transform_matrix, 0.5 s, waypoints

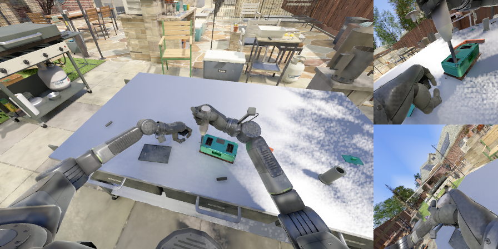R 473 104 259, -50 86 6, 86 48 17, 0, tips 37 64 103, 20 35 72, 5 33 72, -9 28 69, -21 27 68. L 538 135 37, 7 -41 -91, -72 61 -33, 1, tips 18 -35 106, 19 -59 108, 6 -43 74, -10 -40 66, -22 -39 59. Base. Head 14 42. Camera 106 22 597, 68 17 -71, 23 -97 -1
right matrix: -0.114 0.859 -0.499 0.473 -0.136 0.484 0.864 0.104 0.984 0.167 0.061 0.259; gripper: 0.000; thumb: 0.037 0.064 0.103; index: 0.020 0.035 0.072; middle: 0.005 0.033 0.072; ring: -0.009 0.028 0.069; little: -0.021 0.027 0.068
left matrix: -0.689 -0.721 0.072 0.538 -0.679 0.608 -0.411 0.135 0.252 -0.332 -0.909 0.037; gripper: 0.001; thumb: 0.018 -0.035 0.106; index: 0.019 -0.059 0.108; middle: 0.006 -0.043 0.074; ring: -0.010 -0.040 0.066; little: -0.022 -0.039 0.059
base: 0.000 0.000 0.000
head: 0.236 0.729

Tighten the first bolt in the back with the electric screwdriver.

right matrix: -0.119 0.861 -0.495 0.472 -0.127 0.481 0.867 0.104 0.985 0.166 0.051 0.254; thumb: 0.034 0.074 0.097; index: 0.021 0.044 0.051; middle: 0.005 0.042 0.055; ring: -0.011 0.040 0.051; little: -0.022 0.040 0.046
left matrix: -0.686 -0.724 0.072 0.537 -0.682 0.606 -0.410 0.136 0.253 -0.330 -0.909 0.033; middle: 0.006 -0.044 0.075; little: -0.021 -0.039 0.060
